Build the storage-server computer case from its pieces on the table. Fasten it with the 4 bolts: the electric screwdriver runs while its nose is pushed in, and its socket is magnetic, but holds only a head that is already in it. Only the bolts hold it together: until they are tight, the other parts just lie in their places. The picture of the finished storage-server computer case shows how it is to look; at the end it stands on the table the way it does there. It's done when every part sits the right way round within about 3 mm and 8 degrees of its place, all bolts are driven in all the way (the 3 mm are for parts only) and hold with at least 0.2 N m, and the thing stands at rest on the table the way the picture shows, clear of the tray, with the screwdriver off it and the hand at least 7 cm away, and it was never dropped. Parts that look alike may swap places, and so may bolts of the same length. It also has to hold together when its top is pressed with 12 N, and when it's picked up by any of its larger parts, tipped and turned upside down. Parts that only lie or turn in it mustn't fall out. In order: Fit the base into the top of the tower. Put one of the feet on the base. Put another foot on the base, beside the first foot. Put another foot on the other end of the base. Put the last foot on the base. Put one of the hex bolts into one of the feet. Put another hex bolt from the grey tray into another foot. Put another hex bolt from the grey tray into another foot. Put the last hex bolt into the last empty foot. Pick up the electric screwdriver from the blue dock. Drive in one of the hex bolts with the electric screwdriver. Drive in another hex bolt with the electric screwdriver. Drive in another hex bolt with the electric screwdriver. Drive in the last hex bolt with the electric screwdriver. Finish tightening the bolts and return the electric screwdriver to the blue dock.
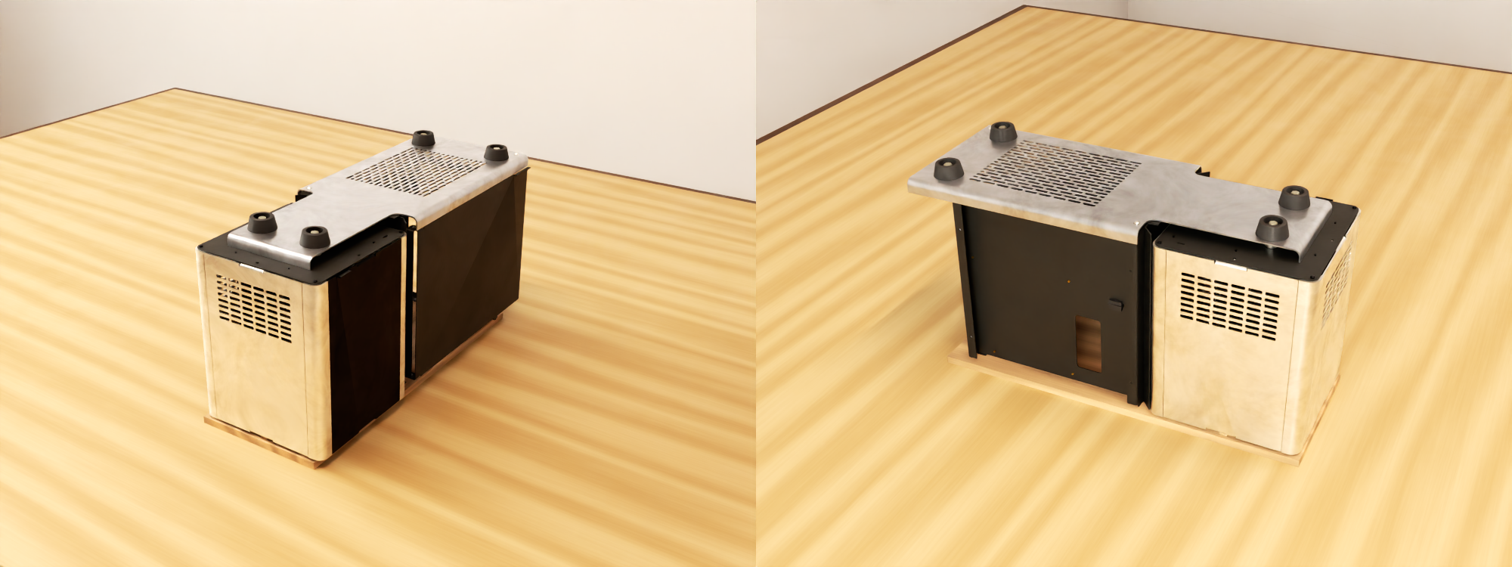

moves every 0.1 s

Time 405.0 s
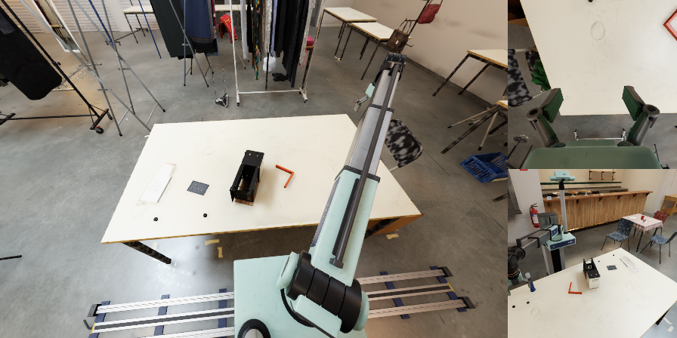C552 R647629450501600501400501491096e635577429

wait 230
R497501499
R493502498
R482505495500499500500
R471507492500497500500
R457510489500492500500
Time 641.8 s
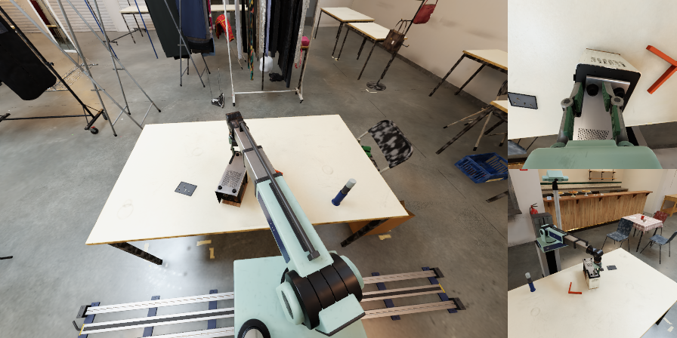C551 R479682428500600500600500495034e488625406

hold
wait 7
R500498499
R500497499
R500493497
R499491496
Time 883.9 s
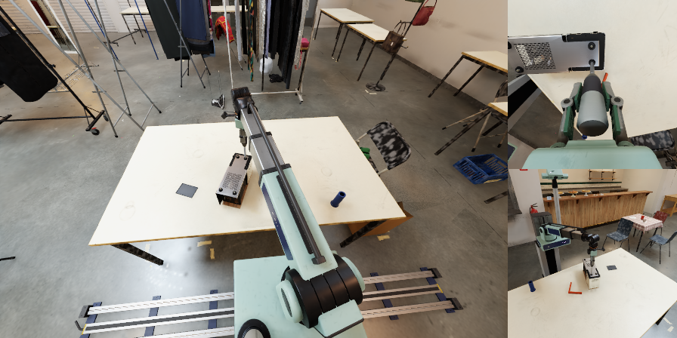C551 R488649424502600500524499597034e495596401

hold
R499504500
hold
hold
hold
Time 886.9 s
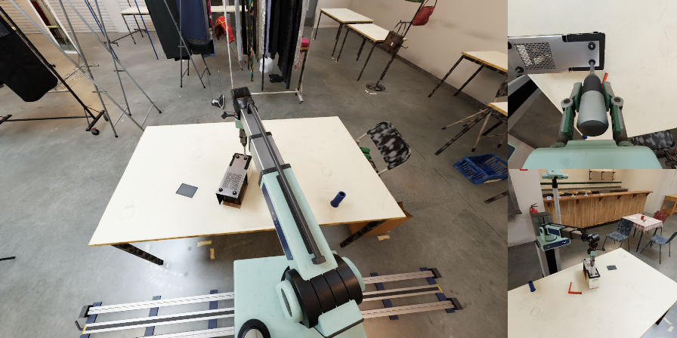C551 R488649424502600500524499597034e495596401

hold
hold
hold
hold
hold
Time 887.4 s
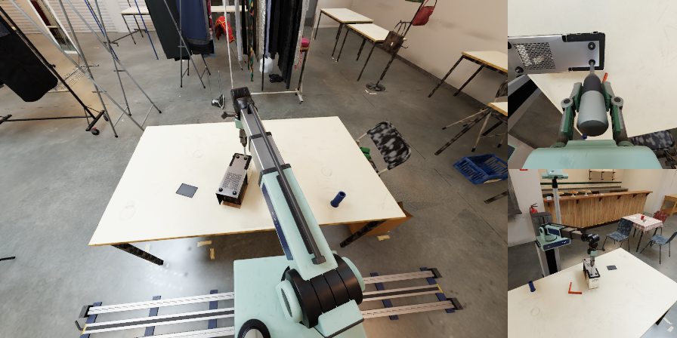C551 R488649424502600501524499597034e495596401

hold
hold
hold
hold
hold
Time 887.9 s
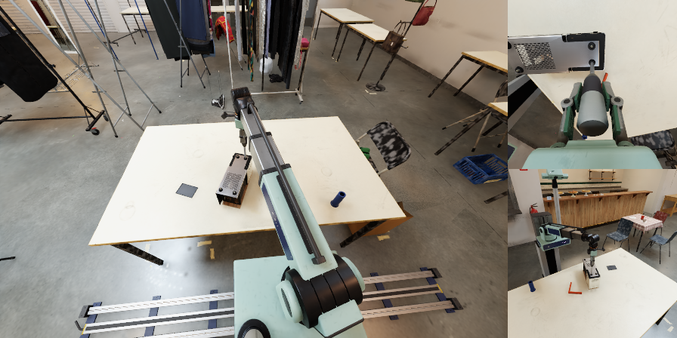C551 R488649424502600501524499597034e495596401

R499503501
hold
R499504501
hold
R499504500
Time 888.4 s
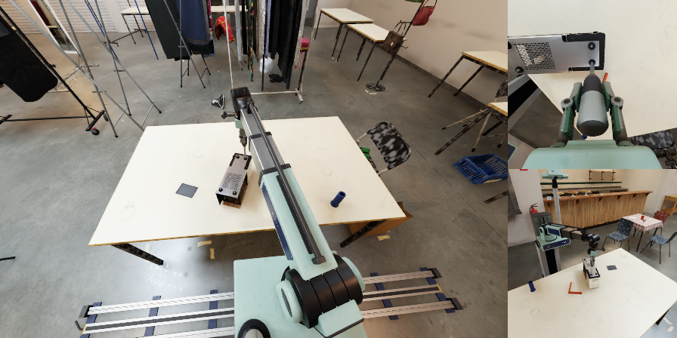C551 R488649424502600500524499597034e495596401

hold
hold
hold
R500504499
hold
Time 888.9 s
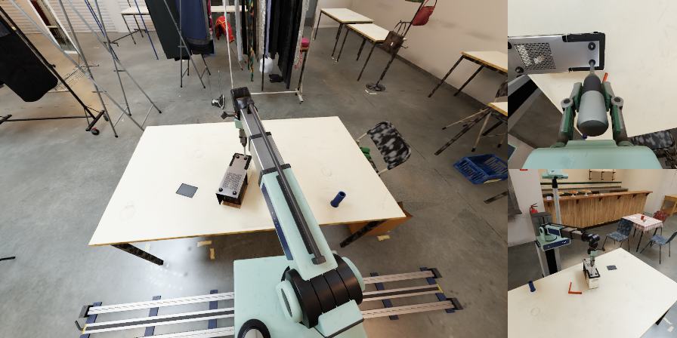C551 R488649424502600500524499597034e495596401

R501504500
hold
R501503501
R500503501
R500504501
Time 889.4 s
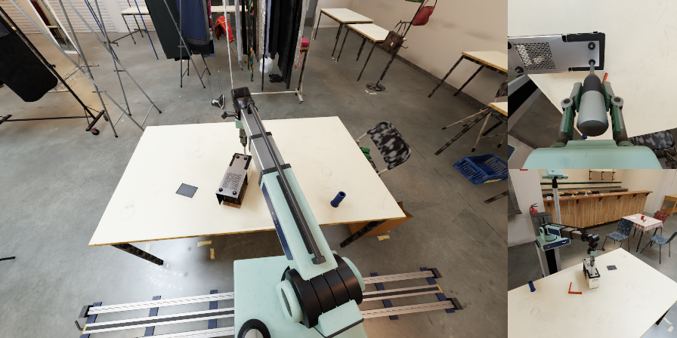C551 R488649424502600501524499597034e495596401

R499504501
R499504501
hold
R499504500
hold
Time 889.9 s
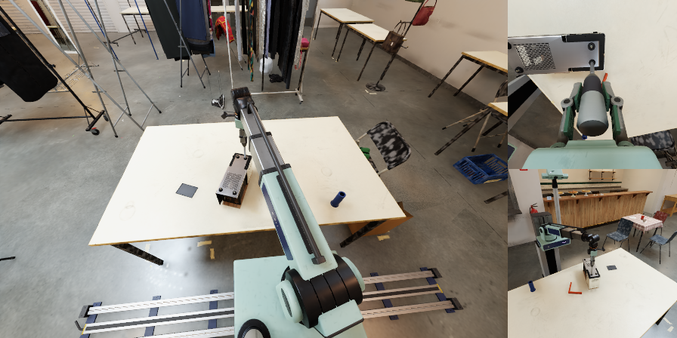C551 R488649424502600500524499597034e495596401

hold
R499503499
R499504499
R500504499
R500504500
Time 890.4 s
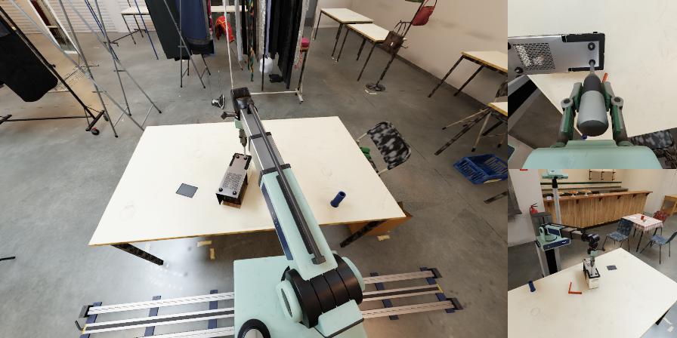C551 R488649424502600501524499597034e495596401

hold
hold
R500503500
hold
hold
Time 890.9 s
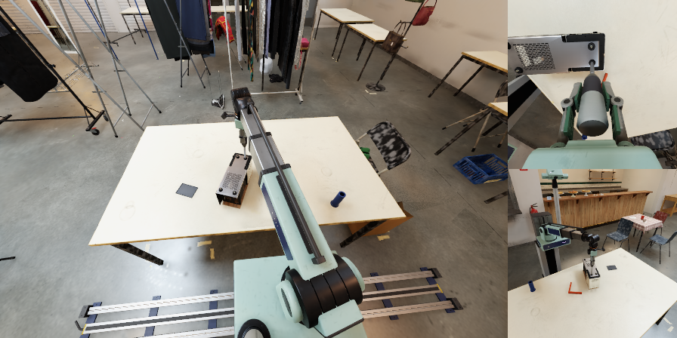C551 R488649424502600501524499597034e495596401

hold
hold
hold
hold
hold
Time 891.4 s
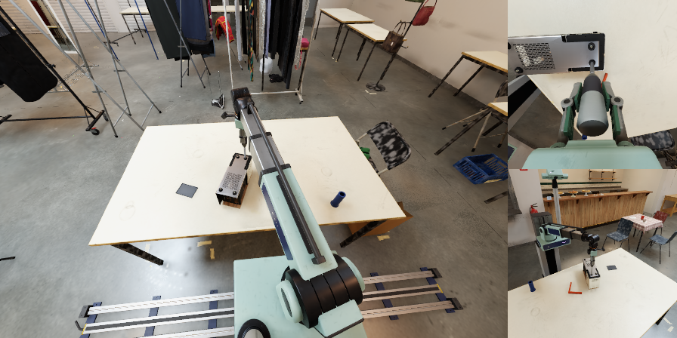C551 R488649424502600501524499597034e495596401

hold
hold
hold
R500503500
hold
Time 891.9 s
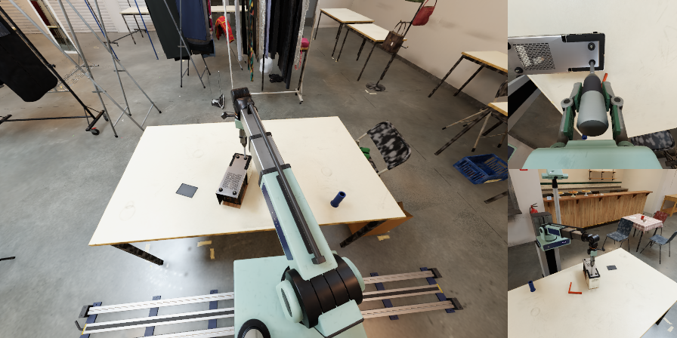C551 R488649424502600501524499597034e495597401

R500504500
hold
hold
hold
hold
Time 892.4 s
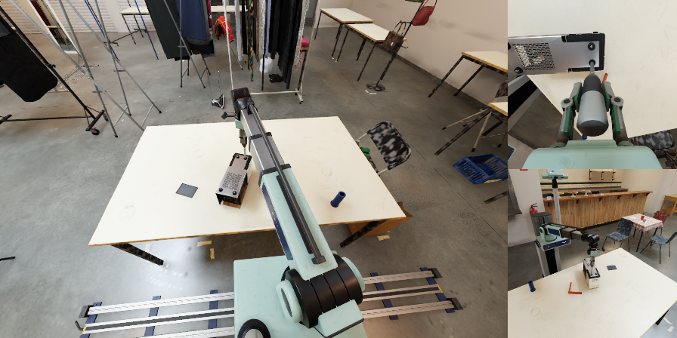C551 R488650424502600501524499597034e495597401

hold
hold
R500504500
hold
hold
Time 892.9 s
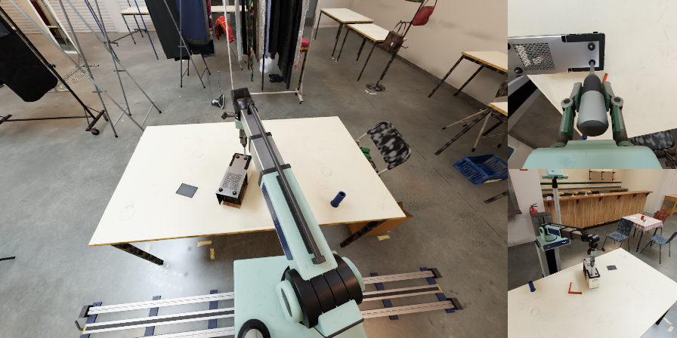C551 R488650424502600501524499597034e495597401

R500503500
hold
hold
hold
R500504500
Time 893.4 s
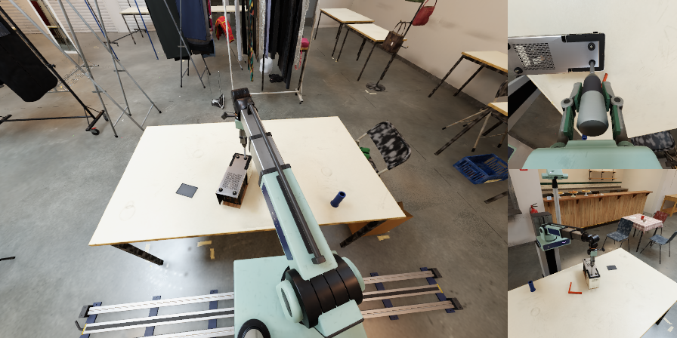C551 R488650424502600501524499597034e495597401

hold
R500503500
hold
R500503500
hold
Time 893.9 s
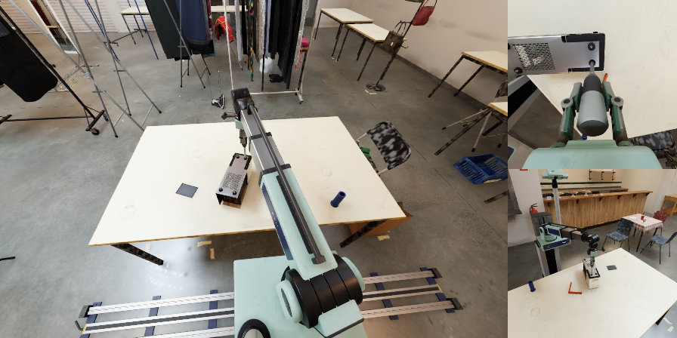C551 R488650424502600501524499597034e495597401

hold
hold
R500504500
hold
R500503500
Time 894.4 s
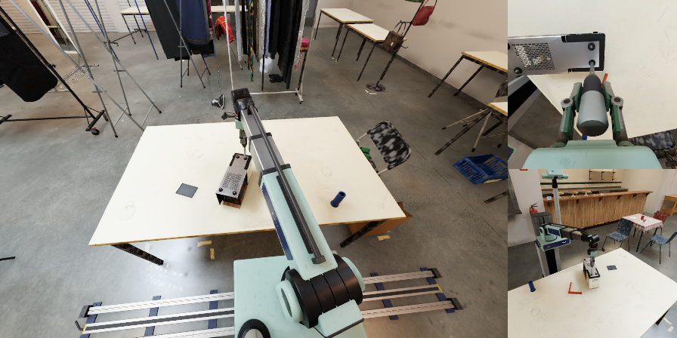C551 R488650424502600501524499597034e495597401

hold
hold
hold
R500504500
hold
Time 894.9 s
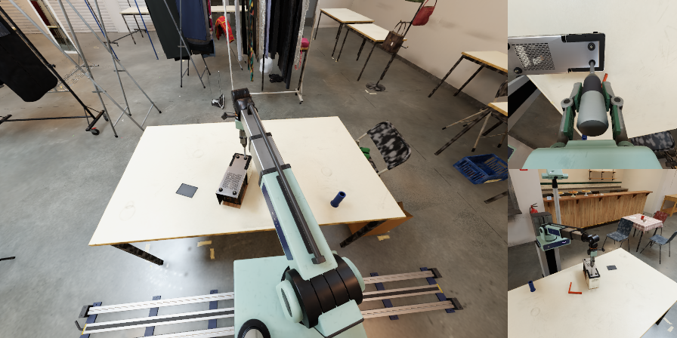C551 R488650424502600501524499597034e495597401

hold
R499503500
hold
hold
hold
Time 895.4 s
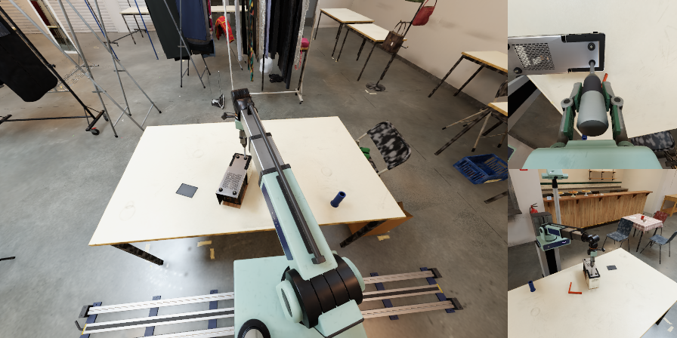C551 R488650424502600501524499597034e495597401

R500504500
hold
R500503500
hold
R500503500
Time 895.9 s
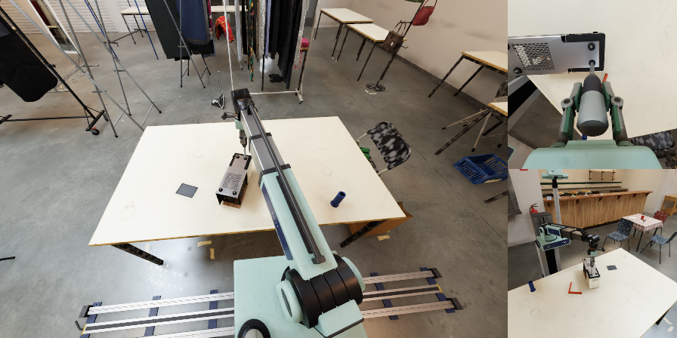C551 R488650424502600501524499597034e495597401

hold
R500504500
hold
hold
hold
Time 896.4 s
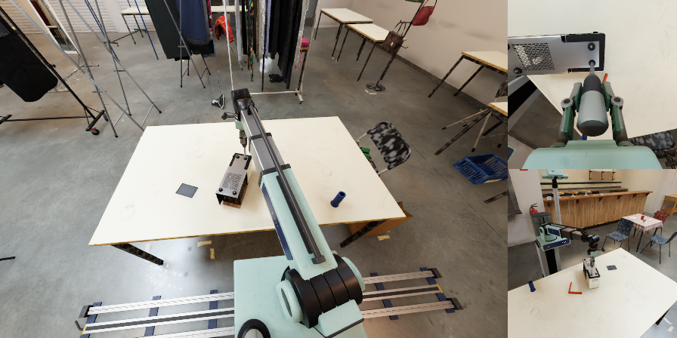C551 R488650424502600501524499597034e495598401

hold
hold
hold
hold
hold
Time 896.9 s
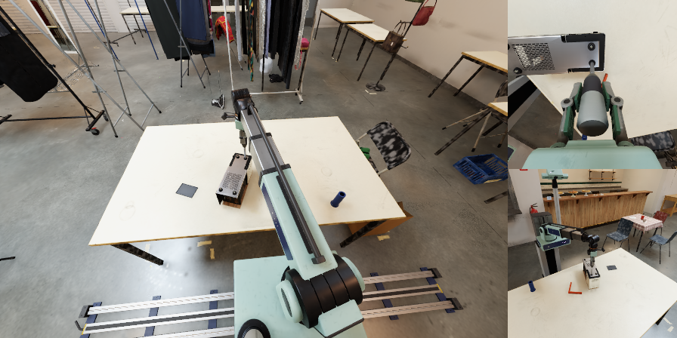C551 R488650424502600501524499597034e495598401

hold
hold
hold
hold
hold
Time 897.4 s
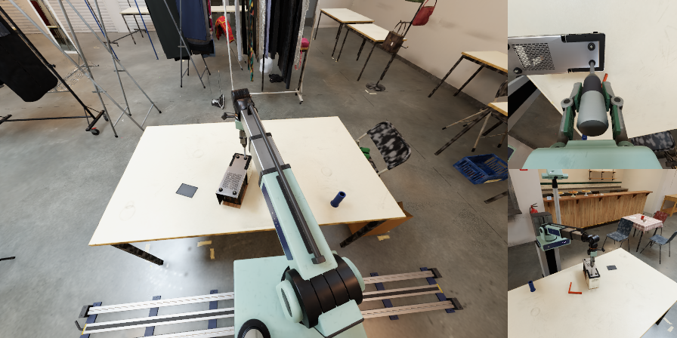C551 R488650424502600501524499597034e495598401

hold
hold
hold
hold
hold
